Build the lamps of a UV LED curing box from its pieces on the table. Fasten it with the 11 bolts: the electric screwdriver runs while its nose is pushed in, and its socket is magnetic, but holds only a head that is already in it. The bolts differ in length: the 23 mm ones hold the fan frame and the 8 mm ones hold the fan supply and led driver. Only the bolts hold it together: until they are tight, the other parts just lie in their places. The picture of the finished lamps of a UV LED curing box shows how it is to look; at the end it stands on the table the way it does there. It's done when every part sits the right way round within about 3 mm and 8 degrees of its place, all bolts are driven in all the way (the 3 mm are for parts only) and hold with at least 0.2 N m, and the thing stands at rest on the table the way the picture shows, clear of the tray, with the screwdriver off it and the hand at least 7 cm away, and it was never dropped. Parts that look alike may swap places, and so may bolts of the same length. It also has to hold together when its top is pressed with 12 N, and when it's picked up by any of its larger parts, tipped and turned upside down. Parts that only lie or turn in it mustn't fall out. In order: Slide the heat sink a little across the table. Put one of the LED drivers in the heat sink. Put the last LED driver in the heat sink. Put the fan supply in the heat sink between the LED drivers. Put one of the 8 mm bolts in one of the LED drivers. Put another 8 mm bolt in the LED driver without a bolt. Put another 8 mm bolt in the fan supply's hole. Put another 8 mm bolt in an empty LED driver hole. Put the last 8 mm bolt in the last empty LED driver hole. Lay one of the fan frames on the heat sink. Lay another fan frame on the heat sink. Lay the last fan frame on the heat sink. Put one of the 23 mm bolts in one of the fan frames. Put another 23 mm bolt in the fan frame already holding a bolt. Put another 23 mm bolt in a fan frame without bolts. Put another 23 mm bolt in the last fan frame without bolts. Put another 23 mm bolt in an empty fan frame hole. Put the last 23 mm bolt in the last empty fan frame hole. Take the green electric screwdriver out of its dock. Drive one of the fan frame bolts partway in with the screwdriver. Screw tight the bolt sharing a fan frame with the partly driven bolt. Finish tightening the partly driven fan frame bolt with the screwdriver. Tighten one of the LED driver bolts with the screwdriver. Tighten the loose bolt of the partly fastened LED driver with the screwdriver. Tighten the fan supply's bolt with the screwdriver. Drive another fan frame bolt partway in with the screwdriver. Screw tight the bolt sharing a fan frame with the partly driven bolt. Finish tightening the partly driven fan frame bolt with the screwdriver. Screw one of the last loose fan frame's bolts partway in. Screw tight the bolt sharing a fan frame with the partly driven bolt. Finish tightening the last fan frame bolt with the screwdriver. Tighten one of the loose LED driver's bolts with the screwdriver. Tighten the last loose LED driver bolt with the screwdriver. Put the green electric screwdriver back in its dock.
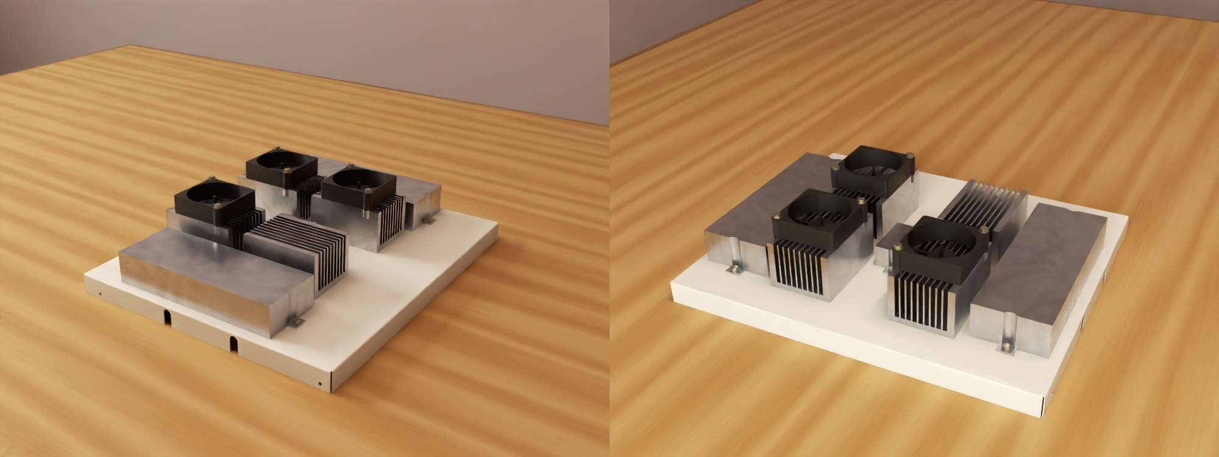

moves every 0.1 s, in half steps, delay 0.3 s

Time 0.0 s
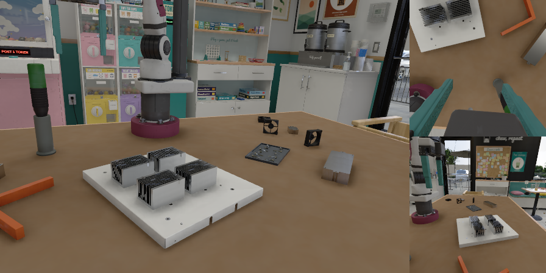C517 R430508420500600500409500458080

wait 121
R502494499
R506482498500504500500
R513474496500510500500
R527480492500518500500
R542494486500528500494
R555512476500540500500
R565526467499548498500
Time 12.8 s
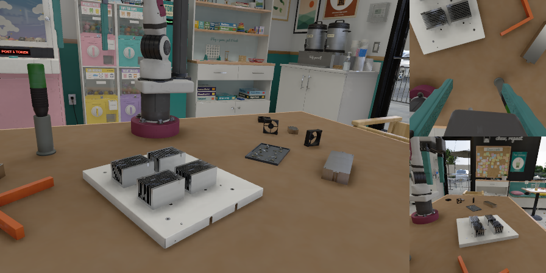C517 R433504419499600500407499464080

R571538459499552498500
R574548452499552498500
R573554450499548498500
R573558450499546498500
R573558450498544499500
